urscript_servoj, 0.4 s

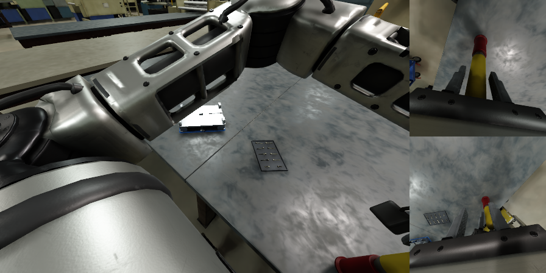R joints 113 48 -89 98 -72 106 95, 429 -222 292, 0 0 -100, -66 -75 0, 44. L joints 108 -6 -99 94 100 -63 27, 336 -167 171, 9 -28 -96, 95 31 0, 48. Torso joints 339. Base. Head 44 45. Camera 98 57 454, 50 49 -71, 70 -72 0
servoj([1.9703, 0.8391, -1.5449, 1.7121, -1.2529, 1.8416, 1.6496]) # right
rq_move(152) # right
servoj([1.8862, -0.0969, -1.7241, 1.6403, 1.7435, -1.1073, 0.4669]) # left
rq_move(143) # left
set_torso([0.339])
set_base([0.000, 0.000, 0.0000])
set_head([0.7716, 0.7904])

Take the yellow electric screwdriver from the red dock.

servoj([1.8835, -0.1071, -1.7225, 1.6270, 1.7437, -1.1095, 0.4631]) # left
rq_move(235) # left
set_base([0.000, 0.000, -0.0002])
